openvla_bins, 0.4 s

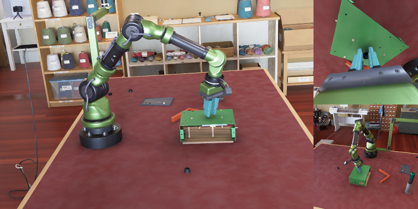R 202 27 1582, -5 86 51, -80 27 -53, 20. Camera 680, -8 -94 -34

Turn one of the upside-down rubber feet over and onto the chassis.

134 109 135 79 144 107 0
